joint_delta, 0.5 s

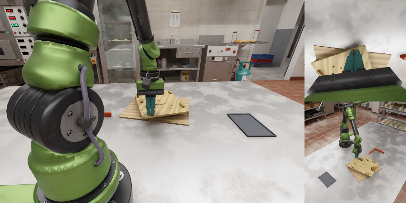R joints 29 20 8 123 -18 46 -32, 302 -128 50, -5 0 -100, -5 100 0, 5. Camera -174 -122 314, 90 -2 -43, -3 -100 -1

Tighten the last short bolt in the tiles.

R500500500500500500501501
